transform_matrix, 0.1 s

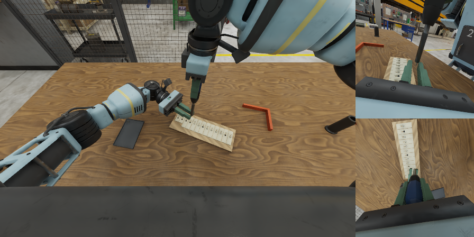R 483 -56 1012, 0 0 -100, -96 29 0, 28. L 492 -49 874, -59 -80 -9, -81 59 0, 15. Base. Head 0 55. Camera 198 0 1265, 57 0 -82, 0 -100 0
right matrix: -0.290 -0.957 -0.001 0.483 -0.957 0.290 0.003 -0.056 -0.003 0.002 -1.000 1.012; gripper: 0.028
left matrix: -0.052 -0.806 -0.589 0.492 -0.077 0.592 -0.803 -0.049 0.996 0.003 -0.093 0.874; gripper: 0.015
base: 0.000 0.000 0.000
head: -0.001 0.959

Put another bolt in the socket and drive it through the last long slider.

right matrix: -0.291 -0.957 0.003 0.484 -0.957 0.291 0.002 -0.057 -0.003 -0.002 -1.000 1.012; gripper: 0.000
left matrix: -0.054 -0.807 -0.588 0.492 -0.080 0.590 -0.803 -0.049 0.995 0.004 -0.096 0.874; gripper: 0.012
